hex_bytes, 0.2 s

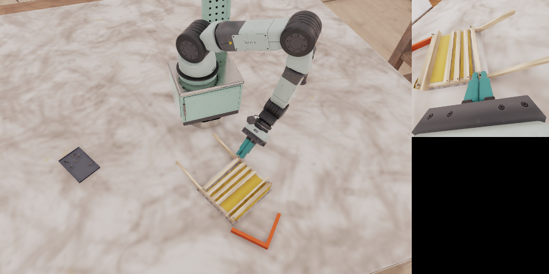R 139 964 682, -57 62 -53, -68 0 73, 6. Camera 1010, 0 78 62, 100 0 0

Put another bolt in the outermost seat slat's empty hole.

7F37FF80B800800800F0D
